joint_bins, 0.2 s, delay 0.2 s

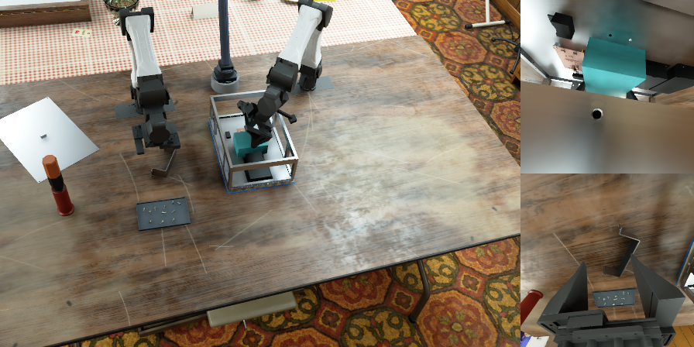R joints 0 2 111 67 90 0, 294 -300 844, -1 0 -100, 0 100 0, 75. L joints 41 13 106 37 63 -45, 324 5 823, -3 -58 -81, 100 -4 -1, 70. Camera 1401 -410 2071, -58 25 -78, 29 95 9

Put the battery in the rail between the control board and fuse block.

128 128 128 128 128 128 255 128 128 129 128 128 128 255
